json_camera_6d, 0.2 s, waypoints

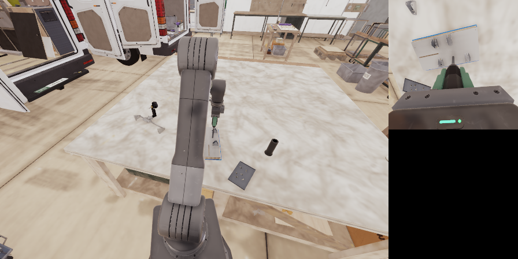R 123 -46 890, 0 74 67, 17 -66 73, 32. Base. Camera 736, 0 -73 -68
{"arm": {"position": [0.123, -0.046, 0.890], "rotation": [-0.986, -0.108, 0.126, 0.166, -0.662, 0.731], "gripper": 0.032}, "base": [0.000, 0.000, 0.000]}

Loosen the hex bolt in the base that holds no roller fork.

{"arm": {"position": [0.123, -0.046, 0.888], "rotation": [-0.801, -0.401, 0.445, 0.599, -0.543, 0.588], "gripper": 0.000}, "base": [0.000, 0.000, 0.000]}
